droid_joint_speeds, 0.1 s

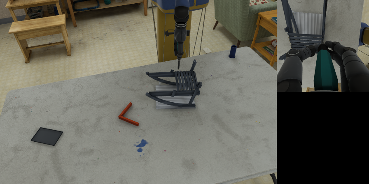R joints 113 42 -118 109 -74 14 -12, 730 -262 256, -2 0 -100, -97 24 2, 17, tips 0 -23 176, 15 15 177, -15 19 177. Torso joints 726. Base. Camera 1864 -687 1038, -74 11 -66, 20 98 -7

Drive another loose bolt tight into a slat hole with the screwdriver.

[0.06, -0.03, -0.11, 0.03, 0.09, 0.02, 0.04, 0.98, 0.000, 0.000, 0.000, 0.000, 0.000, 0.000, 0.000, 0.000, 0.000, -0.021, 0.000, 0.000, 0.00]
